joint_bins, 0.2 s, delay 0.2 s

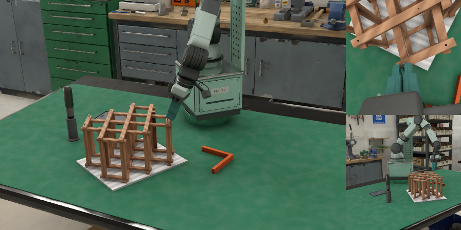R joints -85 39 -25 110 -13 34 112, 269 351 200, 35 -14 -92, -58 -80 -10, 6. Camera 739 1894 896, -27 -88 -40, -95 31 -3

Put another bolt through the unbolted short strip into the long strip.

128 128 128 128 128 128 128 0
